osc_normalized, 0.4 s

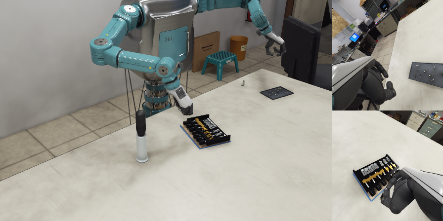R 519 -302 93, -33 26 -91, 94 0 -34, 0, tips 18 38 106, 19 56 107, 7 45 63. L 502 397 161, 0 0 -100, -76 -64 0, 7, tips 18 -32 106, 18 -63 108, 7 -44 74. Base. Camera 1448 -1246 823, -65 59 -48, 67 74 0

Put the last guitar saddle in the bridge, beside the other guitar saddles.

[0.063, 0.303, -0.078, -0.003, 0.072, 0.712, 1.00, 0.000, 0.000, 0.000, 0.000, 0.000, 0.000, 0.000, 0.000, 0.000, 0.000, 0.000, 0.000, 0.000, 0.000, 0.000, 0.86, 0.000, 0.000, 0.000, 0.000, 0.000, 0.000, 0.000, 0.000, 0.000, 0.000, 0.000, 0.000]
